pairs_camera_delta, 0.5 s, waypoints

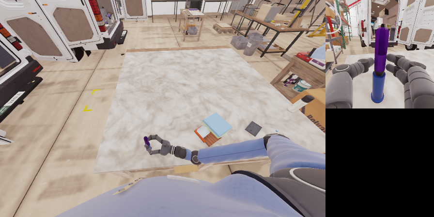R -112 259 823, -95 -20 24, 30 -75 59, 31, tips 0 -26 175, 15 27 177, -15 28 177. Base. Head -4 51. Camera 946, 0 -62 -78

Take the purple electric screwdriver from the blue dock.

position x=-4 y=-1 z=+1 rotation rx=+0.0 ry=+0.1 rz=+0.0 grip=+7 thumb thumb_x=+0 thumb_y=-3 thumb_z=+2 index index_x=+0 index_y=+2 index_z=+1 middle middle_x=+0 middle_y=+1 middle_z=+1 | base forward=+0 left=+0 turn_left=+0.0
